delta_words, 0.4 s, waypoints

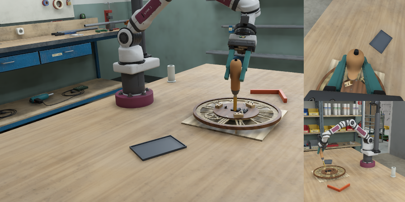R 241 237 909, -33 79 -53, -89 -7 45, 34. Camera 428, -2 31 95, 100 6 0

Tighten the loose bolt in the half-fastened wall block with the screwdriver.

R right 18 up 27 away 23 tipnear 9 tipleft 2 close 34
